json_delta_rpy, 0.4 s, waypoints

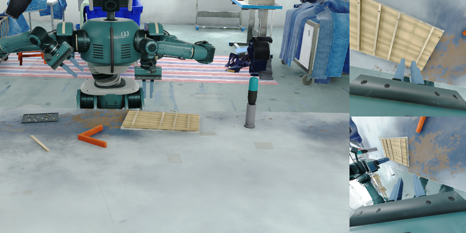R 395 -149 208, 0 71 -71, 0 -71 -71, 26. L 433 138 114, 0 0 -100, -11 -99 0, 16. Base. Camera 2252 -62 705, -92 16 -35, 16 99 3

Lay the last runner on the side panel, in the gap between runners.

{"right": {"position": {"x": 0.0, "y": 0.4, "z": 0.1}}, "left": {"position": {"x": -0.1, "y": 0.2, "z": -0.1}, "rotation": {"roll": -0.1, "pitch": 0.0, "yaw": 0.0}}, "base": {"forward": 0.0, "left": 0.7, "turn_left": 11.8}}
